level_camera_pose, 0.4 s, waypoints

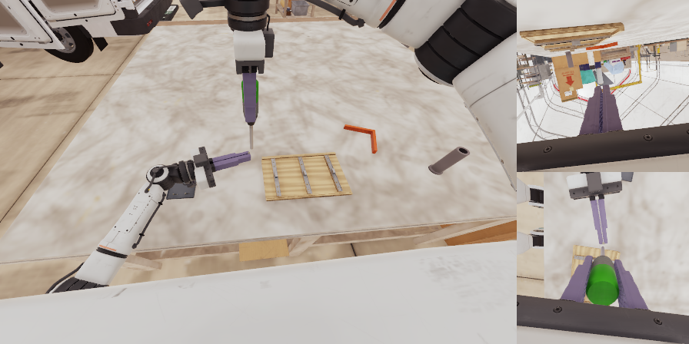R -21 263 364, -2 100 0, -9 -1 100, 37. L -39 436 361, 93 7 37, -37 0 93, 2. Base. Camera 556, 0 82 57, 100 0 0
R495566341498600500491499600037 L490609340593507537463500593002 B500500500

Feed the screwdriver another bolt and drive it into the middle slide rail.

R495565341498600500491499600027 L491608340593507537463500593005
